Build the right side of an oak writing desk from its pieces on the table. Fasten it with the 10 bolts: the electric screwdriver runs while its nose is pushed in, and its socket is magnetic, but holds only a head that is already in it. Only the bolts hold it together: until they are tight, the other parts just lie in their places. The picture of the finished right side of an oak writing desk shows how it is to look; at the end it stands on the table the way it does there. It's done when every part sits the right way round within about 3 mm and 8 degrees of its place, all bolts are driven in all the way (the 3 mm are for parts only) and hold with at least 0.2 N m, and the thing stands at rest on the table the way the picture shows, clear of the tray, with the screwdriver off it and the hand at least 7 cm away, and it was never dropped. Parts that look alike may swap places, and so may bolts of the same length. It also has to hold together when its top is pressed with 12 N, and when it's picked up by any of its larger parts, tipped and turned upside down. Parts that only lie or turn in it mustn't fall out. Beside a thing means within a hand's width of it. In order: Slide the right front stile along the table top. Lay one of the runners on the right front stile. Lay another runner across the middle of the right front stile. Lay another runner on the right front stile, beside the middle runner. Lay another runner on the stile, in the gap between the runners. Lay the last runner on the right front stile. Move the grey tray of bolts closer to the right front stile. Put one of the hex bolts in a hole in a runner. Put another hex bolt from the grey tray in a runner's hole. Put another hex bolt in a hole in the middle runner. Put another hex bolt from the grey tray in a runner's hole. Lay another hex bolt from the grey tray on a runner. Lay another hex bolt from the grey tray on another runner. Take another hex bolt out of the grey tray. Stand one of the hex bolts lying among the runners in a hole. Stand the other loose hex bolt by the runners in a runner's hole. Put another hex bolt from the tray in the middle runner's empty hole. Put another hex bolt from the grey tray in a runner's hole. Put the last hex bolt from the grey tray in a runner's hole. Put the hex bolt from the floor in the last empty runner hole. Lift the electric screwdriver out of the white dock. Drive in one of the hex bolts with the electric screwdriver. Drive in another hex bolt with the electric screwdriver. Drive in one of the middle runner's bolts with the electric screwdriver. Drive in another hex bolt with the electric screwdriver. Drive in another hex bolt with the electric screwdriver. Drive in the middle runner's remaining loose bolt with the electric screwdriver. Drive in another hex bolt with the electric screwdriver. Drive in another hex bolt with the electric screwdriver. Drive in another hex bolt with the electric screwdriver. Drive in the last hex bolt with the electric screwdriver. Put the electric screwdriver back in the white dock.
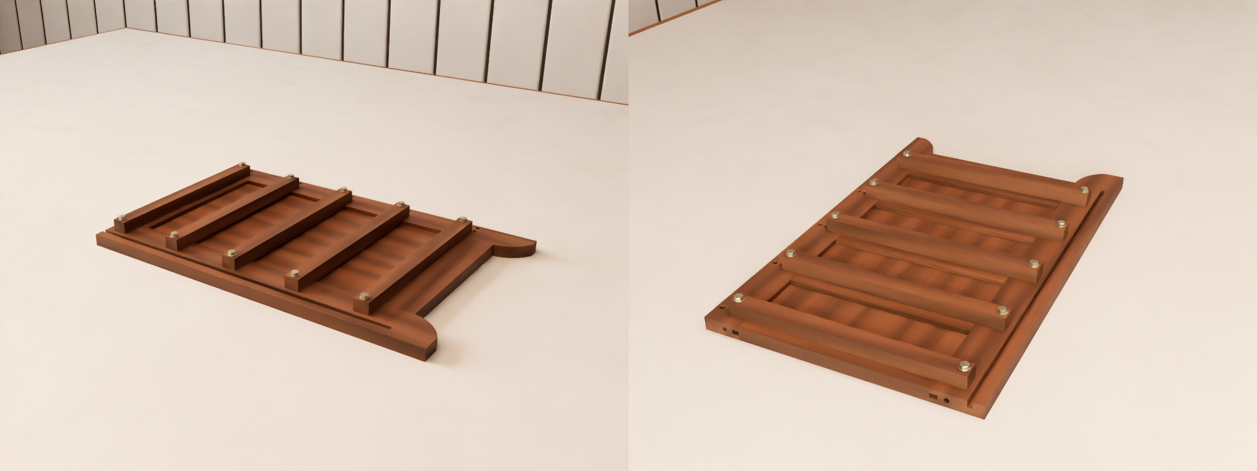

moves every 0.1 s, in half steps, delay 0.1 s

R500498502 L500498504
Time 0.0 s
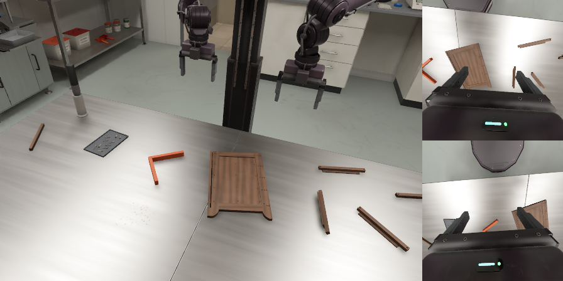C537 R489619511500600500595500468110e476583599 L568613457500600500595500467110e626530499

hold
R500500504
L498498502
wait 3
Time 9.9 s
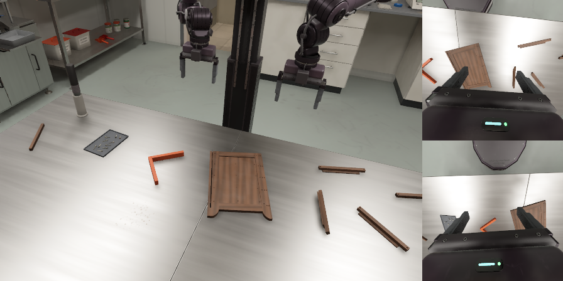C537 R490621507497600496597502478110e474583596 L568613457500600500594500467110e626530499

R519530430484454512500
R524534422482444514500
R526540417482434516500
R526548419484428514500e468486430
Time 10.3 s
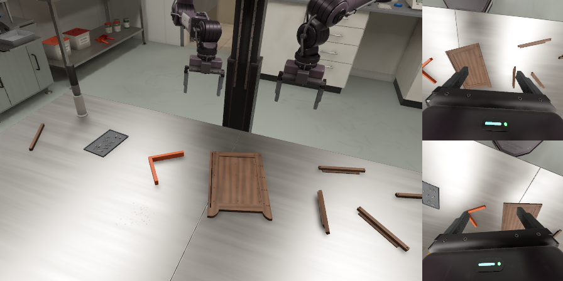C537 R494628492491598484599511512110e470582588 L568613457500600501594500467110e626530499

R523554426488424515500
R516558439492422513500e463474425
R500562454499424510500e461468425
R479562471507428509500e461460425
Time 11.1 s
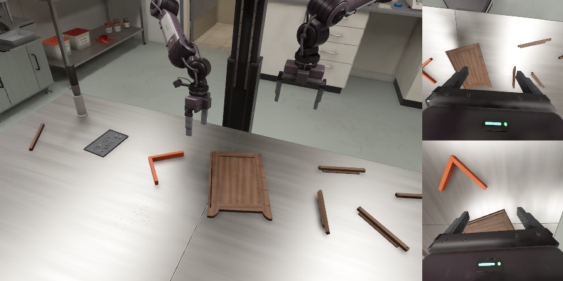C537 R487653473498598482537518591110e454569557 L568613457500600501594500467110e626530499

R417510520522472501500e479454455
R423500521518480500500
R435494518516486500500e490466469
R454492514512492499500
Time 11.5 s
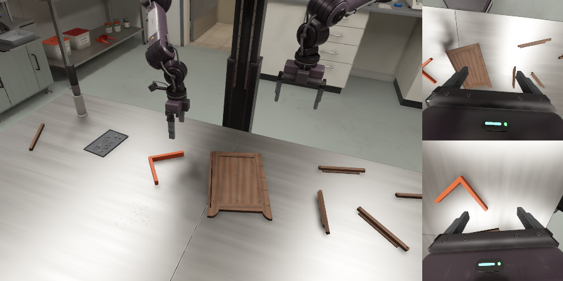C537 R470655477500600496518503598110e448560549 L568613457500600500594500467110e626530499

R471492508506496501500
R489496507
hold
R500498504
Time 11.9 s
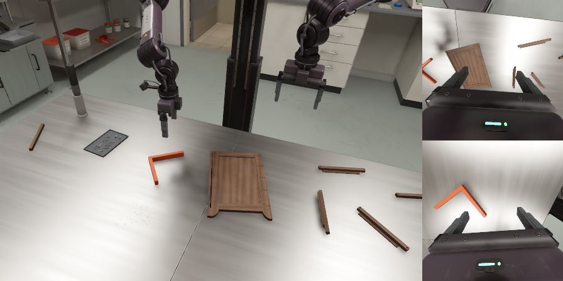C537 R465654478500600501515499599110e447557546 L568613457500600501594500467110e626530499

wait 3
L500500504
L500504504
L500508504
Re497508494 L498512502e495516495
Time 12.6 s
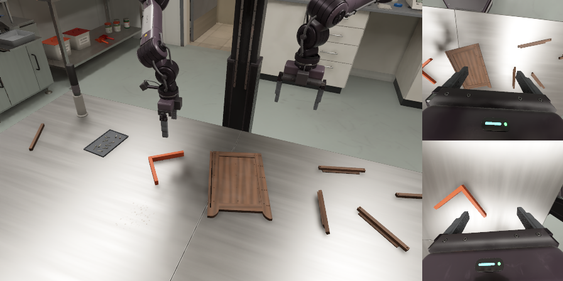C537 R465654478500600501515499599110e447557546 L568614457500600501594500467110e626530500

Re495514493 L498514502
R498496504e495516495 L498516504e494524497
Re497516496 L498518504e494526497
Re497520496 L500524504
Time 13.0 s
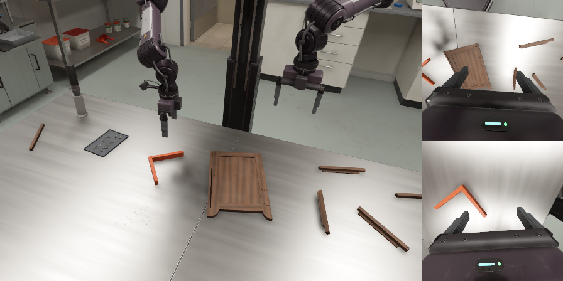C537 R465654478500600501515499599110e445560546 L568618457500600501595500467110e626534499

Re495522495 L500526502e495530495
Re495524493 L500528502e495532495
Re495524493 L500532502e494536497
Re497526494 L500534504e494538497
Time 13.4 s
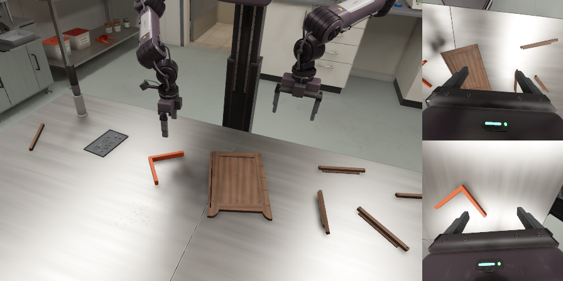C537 R465654478500600501515499599110e442565547 L568624457500600500594500467110e626540499

Re497528494 L498534504e494540497
Re495528491 L498536504e495540495
Re495528491 L500538504e495542495
R500496502e492522487 L500538502e494542497
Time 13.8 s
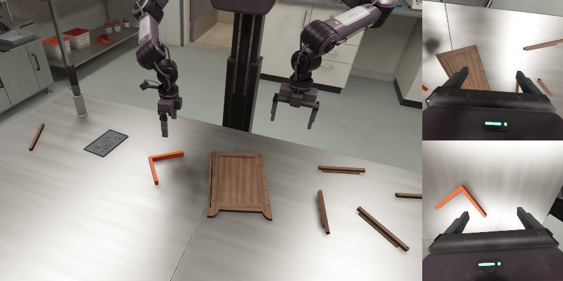C537 R465654478499600501515500599110e440572547 L568633458500600501594500467110e626549499

Re482502480 L500540502e494544497
Re475488477 L500540502e494544497
Re479488477 L500540504e494544497
Re482492480 L500538504e495544495
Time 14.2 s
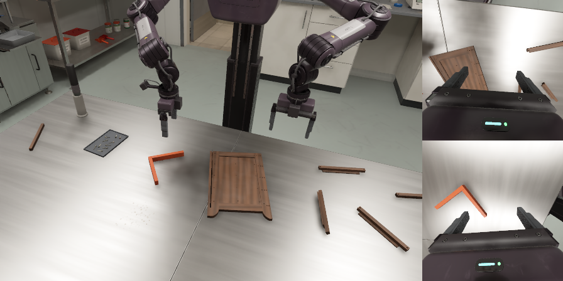C537 R465654478499600500515500599110e435573544 L568642457500600501594500467110e626558499

Re486494482 L500536502e495542495
R498500504e488496484 L500536502e495542495
L500536502e494540497
Re494498487 L500536504e494538497
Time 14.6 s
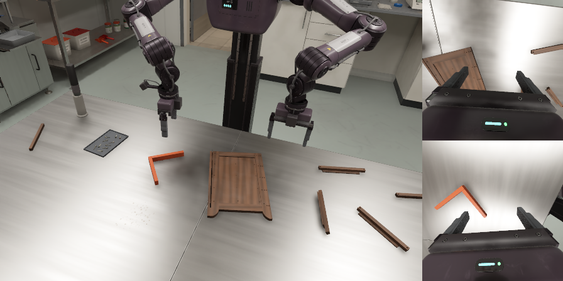C537 R464654478499600500516500599110e431572541 L568651457500600501594500467110e626567499

L498534504e495536495
Re498496488 L498530502e495534495
L500528502e494532497
Re497496490 L500526504e497530496
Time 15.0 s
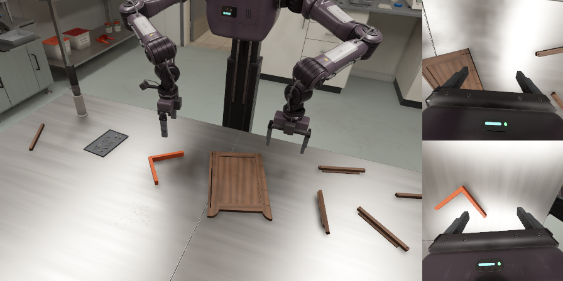C537 R464654478499600501516500599110e429572540 L568658457500600500594500467110e626575500

L500524504
L500518500e494522497
R500500504 L500516502
R500502504 L498514504e495520495
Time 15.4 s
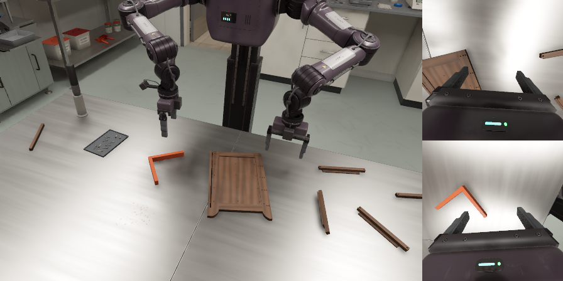C537 R464654478499600501516499599110e428572539 L568664457500600501594500467110e626580500

Re503494492 L498508502
L500506502
L500502502
hold
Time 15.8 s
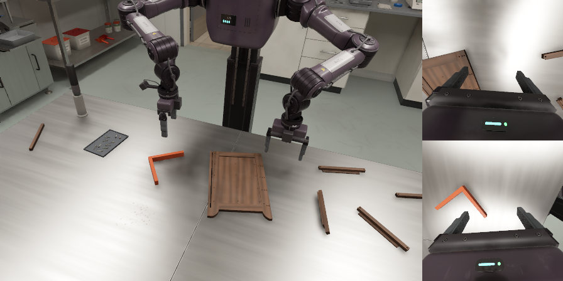C537 R464654478499600501516500599110e427572539 L568666457500600501594500467110e626582499

hold
hold
L500498502
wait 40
L496498503500504500460
L487496506500512500460e489490489
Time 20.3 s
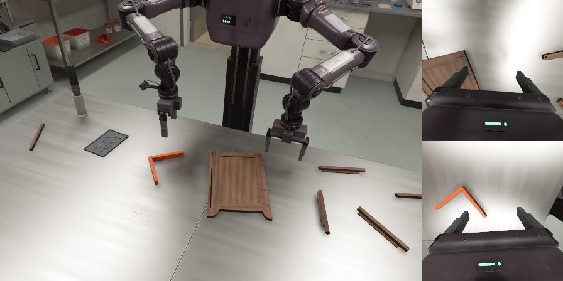C537 R464654478499600501516499599110e427572539 L568666457500600501594500467110e626582499

L474496511500528500460e482480482
L460494515500544500500e475472475
L443494521498560500500e464466465
L430494530498576500460e453460460
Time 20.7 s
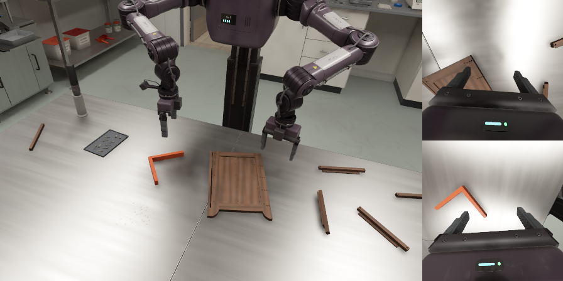C537 R464654478499600501516499599110e427572539 L561665460500600501583501444092e623578496

L428494531500584500464
L426492531500586500500e439478468
L432494530500578500500e437474470
L441494523500568500500
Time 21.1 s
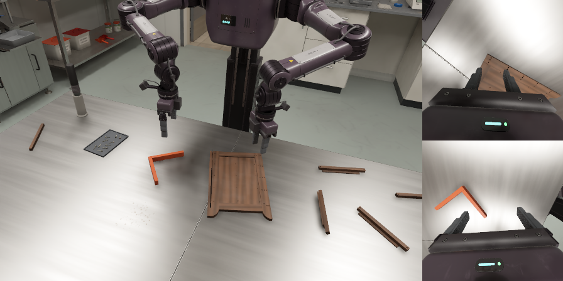C537 R464654478499600501516499599110e427572539 L545664466500600500533500406049e613572489

L455496519500552500500
L470496512500532500500
L485498508500518500500
L496498503
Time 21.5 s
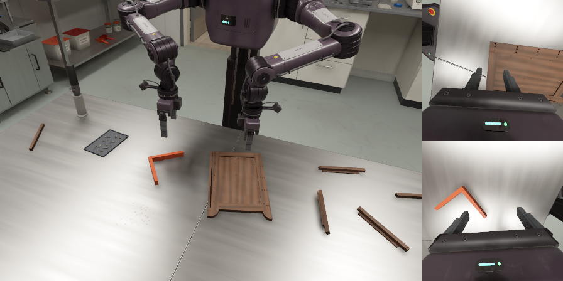C537 R464654478499600501516499599110e427572539 L536664469500600500499500400049e604569485

hold
hold
hold
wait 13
L502504502
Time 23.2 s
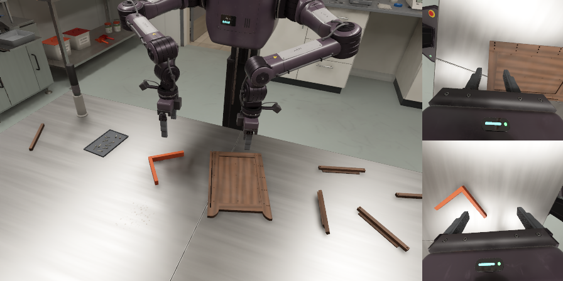C537 R464654478499600501516499599110e427572539 L536664469500600501498501400049e603569485

L502512502
L504526502
L504538502
L504540502
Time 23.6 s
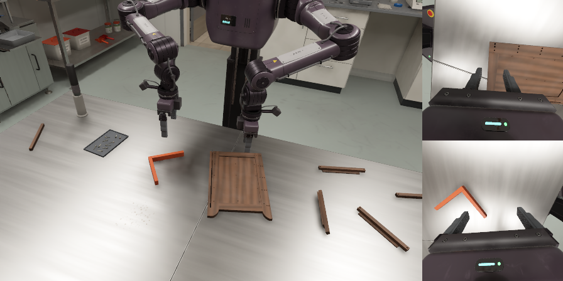C537 R464654478499600501516499599110e427572539 L537668469500600501498501400049e603571485

L504536502e492512501
L504528502
L502520502
L500510502
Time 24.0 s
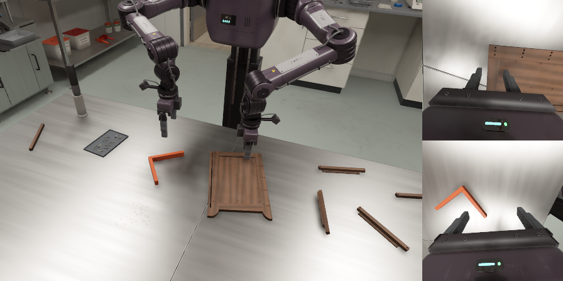C537 R464654478499600501516499599110e427572539 L537676469500600501498501400049e602574486

L500504502
L502502502
hold
hold
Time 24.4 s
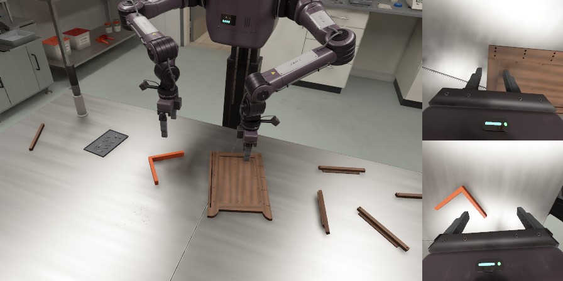C537 R464654478499600501516499599110e427572539 L537677469500600500498500400049e601575486

L500498502500498500460
L500498502500498500460
L500498502500500500460
hold
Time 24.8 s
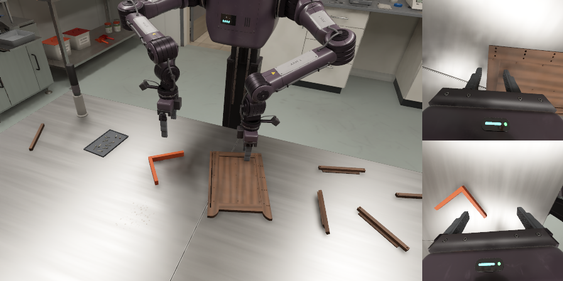C537 R464654478499600501516499599110e427572539 L537677469500600501498501400049e601575486

hold
L500498502500500500460
hold
hold
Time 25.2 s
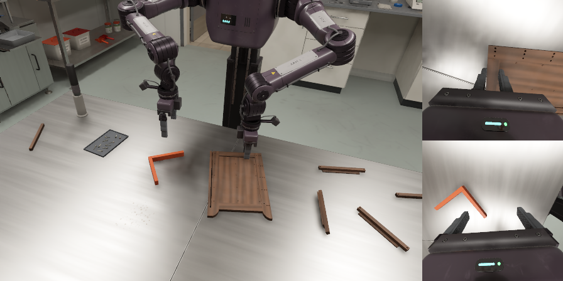C537 R464654478499600501516499599110e427572539 L537677469500600501498501400026e601575486

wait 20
L500498504
L501500508
L504498517
L507498525
L508498531
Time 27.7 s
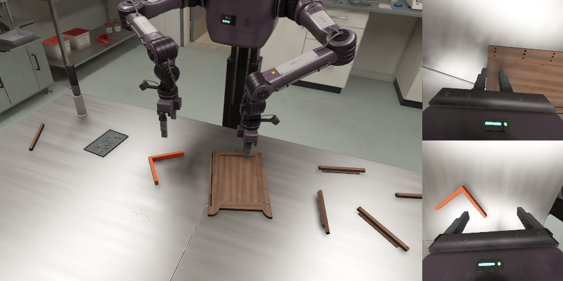C537 R464654478499600501516499599110e427572539 L538677472500600500498500400026e603575486

L511498538
L512496546500502500500
L516496550
L519498555
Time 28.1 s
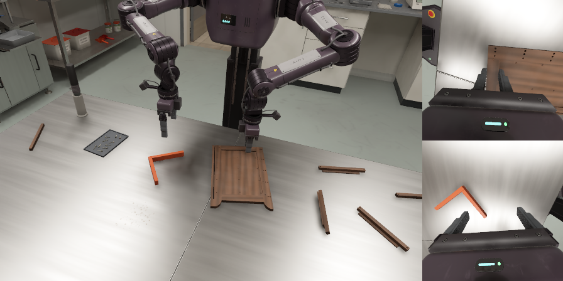C537 R464654478499600501516499599110e427572539 L540677480500600500498500400026e606575487

L519500557500500500500e517500506
L517498555
L516498546
L513498540
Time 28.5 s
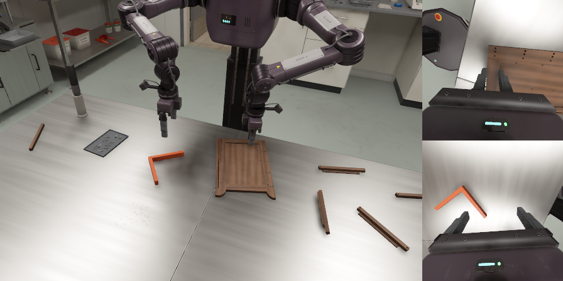C537 R464654478499600501516499599110e427572539 L544677491500600500498500400026e611576489

L510498533
L507498525
L506500517
L505500511
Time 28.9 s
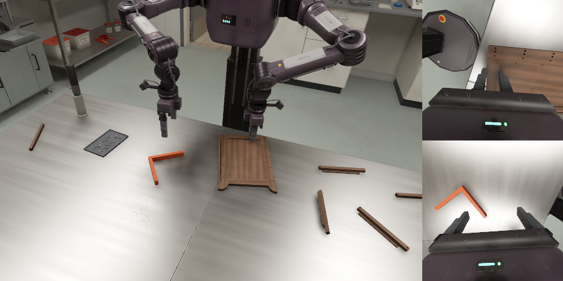C537 R464654478499600501516499599110e427572539 L546677497500600500498500400026e613577490

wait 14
L500498502500500500516
hold
hold
hold
hold
